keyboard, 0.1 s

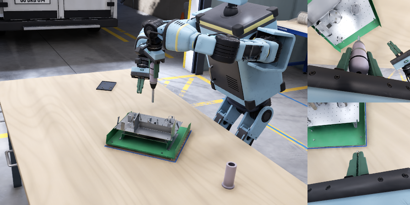R -34 654 1690, -9 79 -61, -99 0 14, 2. L 30 491 1499, 4 98 18, -45 -15 88, 36. Base. Camera 1546, 2 39 92, 100 -6 0

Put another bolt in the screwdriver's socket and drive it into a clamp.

R> x2 L> a14 r1 w19 i2 x36
